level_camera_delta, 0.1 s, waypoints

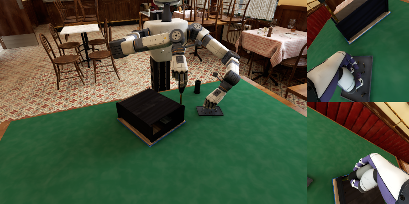R 129 425 808, 2 100 3, 1 3 -100, 26, tips 16 22 124, 24 62 126, 6 64 126, -10 43 56, -22 42 51. L 318 660 914, -8 99 13, 85 0 53, 2, tips 18 -34 106, 18 -60 108, 6 -44 74, -10 -40 66, -21 -39 59. Base. Camera 1441, -2 55 83, 100 4 0

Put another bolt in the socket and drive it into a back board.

R500483501499500500485t504526492i497487495m500487494r500500500l500500500 L500499501500500500501t500499500i500500500m500500499r500500499l500500499 B500500500
